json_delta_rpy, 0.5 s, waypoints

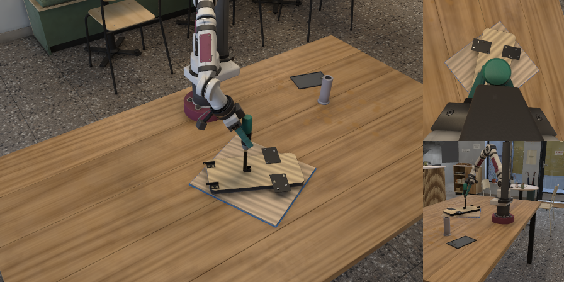R 386 -97 163, 17 46 -87, 94 -35 0, 30. Camera 1183 -754 1045, -63 42 -65, 55 83 0

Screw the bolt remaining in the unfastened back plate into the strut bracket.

{"arm": {"position": {"x": 0.6, "y": 0.9, "z": -3.6}, "rotation": {"roll": -0.2, "pitch": -0.1, "yaw": 0.0}, "grip": 0.00}}
